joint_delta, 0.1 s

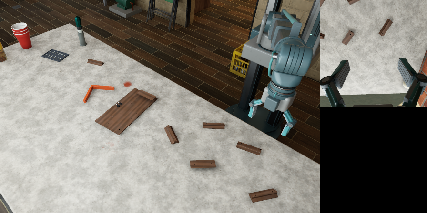R joints -22 109 227 227 0 -109 22, 852 327 352, 0 0 -100, 0 100 0, 94. Torso joints 555. Base. Camera 1471 478 936, -53 -51 -68, -69 72 0

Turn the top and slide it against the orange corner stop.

R527500494494500500519463
